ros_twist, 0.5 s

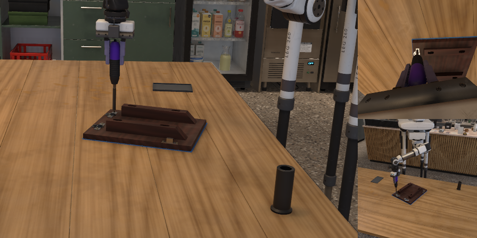R 719 -285 185, 0 0 -100, -84 55 0, 32. Base. Camera 1517 1317 591, -52 -80 -31, -85 53 5

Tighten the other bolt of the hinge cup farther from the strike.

twist: {linear: {x: 0.000, y: 0.000, z: 0.000}, angular: {x: 0.00, y: 0.00, z: 0.00}}
gripper: {position: 0.000}
cmd_vel: {linear: {x: 0.000, y: 0.000}, angular: {z: 0.000}}
